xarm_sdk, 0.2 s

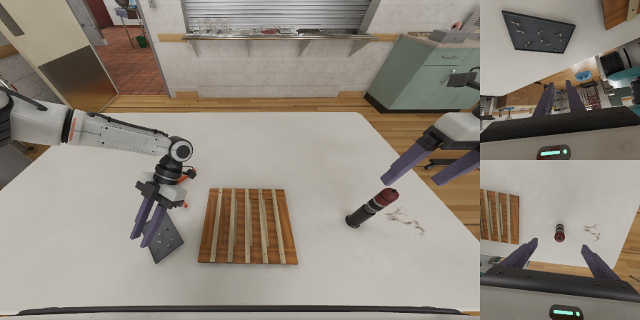R 369 -414 275, 0 0 -100, 0 -100 0, 114. L 282 265 129, -68 39 -62, -49 -87 0, 30. Base. Head 0 48. Camera 149 0 588, 67 0 -74, 0 -100 0
right.set_servo_cartesian([369.0, -413.9, 275.2, -179.9, -0.2, -0.1])
right.set_gripper_position(755)
left.set_servo_cartesian([281.7, 264.6, 129.3, -179.9, 51.7, -29.6])
left.set_gripper_position(200)
base.move(0.0, 0.0, 0.0)
head.move(-0.1, 48.0)

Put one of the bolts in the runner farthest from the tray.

left.set_servo_cartesian([281.7, 264.7, 128.3, -179.9, 51.7, -29.1])
left.set_gripper_position(80)
